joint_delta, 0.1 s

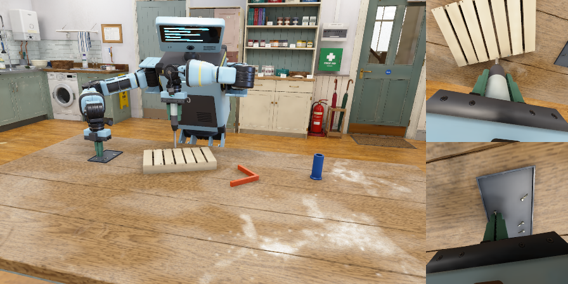R joints 100 54 -83 96 78 -82 38, 523 -325 15, 0 0 -100, -6 100 0, 2. L joints 128 17 -88 108 98 -91 92, 417 16 192, 0 0 -100, 1 -100 0, 35. Torso joints 371. Base. Camera 1623 489 491, -93 -22 -31, -24 97 2

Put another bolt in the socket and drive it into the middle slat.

R499499500499500501499498 L498494500490502498496490 B500500500
